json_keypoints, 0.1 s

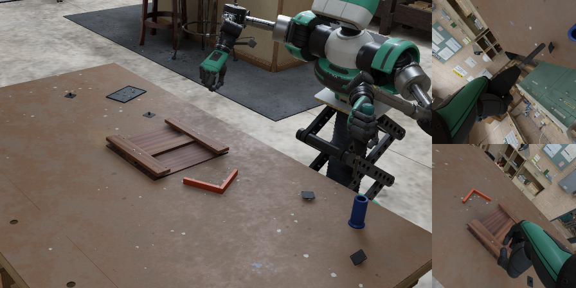R 588 -170 937, -1 1 -100, 97 25 0, 0, tips 18 36 106, 19 58 108, 6 43 74, -10 40 66, -21 39 59. L 636 526 1057, 14 98 -12, -95 17 25, 0, tips 37 -65 102, 20 -35 72, 6 -34 72, -8 -28 69, -21 -28 68. Base. Camera 1833 1223 1714, -59 -65 -47, -76 65 5
{"right": {"points": [588.8, -171.3, 1056.9, 578.3, -172.3, 936.9, 597.7, -167.3, 936.9], "thumb": [17.5, 36.5, 106.3], "index": [18.6, 57.9, 107.6], "middle": [5.9, 43.5, 74.3], "ring": [-9.7, 40.2, 65.7], "little": [-21.1, 39.0, 59.3]}, "left": {"points": [618.4, 408.1, 1071.7, 626.2, 527.7, 1059.9, 645.3, 524.3, 1054.9], "thumb": [37.0, -65.2, 101.7], "index": [19.6, -34.9, 72.2], "middle": [5.6, -33.5, 71.8], "ring": [-8.4, -28.5, 69.2], "little": [-20.9, -27.6, 68.1]}, "base": [0.0, 0.0, 0.000]}

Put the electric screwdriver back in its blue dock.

{"right": {"points": [589.2, -172.8, 1056.4, 578.7, -173.6, 936.5, 598.0, -168.6, 936.4], "thumb": [17.6, 36.5, 106.3], "index": [18.1, 56.9, 107.4], "middle": [5.8, 43.7, 74.5], "ring": [-9.8, 40.2, 65.7], "little": [-21.0, 39.2, 59.0]}, "left": {"points": [618.8, 406.5, 1073.6, 626.5, 526.0, 1061.0, 645.6, 522.6, 1056.0], "thumb": [34.5, -70.2, 98.9], "index": [21.6, -41.8, 53.3], "middle": [5.5, -42.6, 54.8], "ring": [-10.4, -41.5, 49.2], "little": [-21.8, -38.6, 48.1]}, "base": [-6.1, 21.8, 0.000]}
